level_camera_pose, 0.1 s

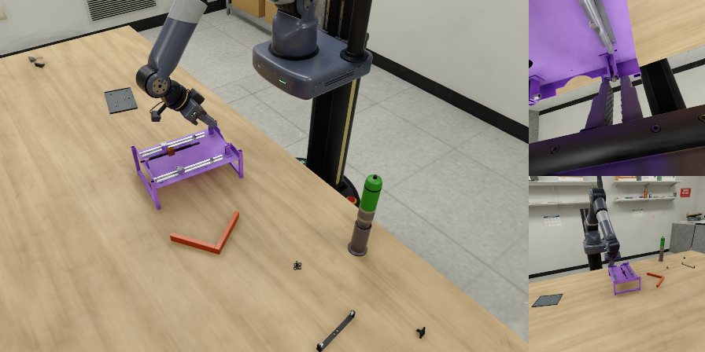R -150 720 1027, 55 77 32, -50 0 87, 12. Base. Camera 842, 1 67 74, 100 -1 0
R463680507555577532450500587012 B500500500

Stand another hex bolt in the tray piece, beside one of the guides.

R463680507555577532450500587021
